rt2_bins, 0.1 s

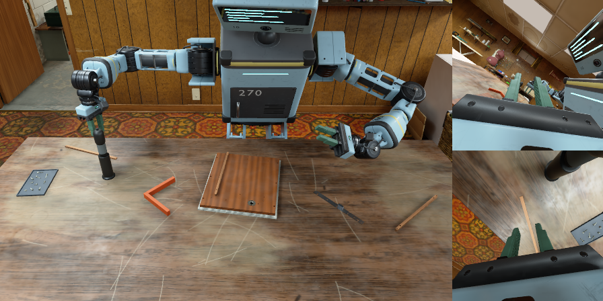R 266 -647 886, 1 1 -100, 92 -38 0, 32. L 437 165 984, 19 -88 44, -91 0 41, 28. Base. Camera 1426 -128 1587, -83 -1 -56, -2 100 0

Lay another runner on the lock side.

0 128 127 125 128 128 128 180 128 128 128 128 128 128 191 128 128 128
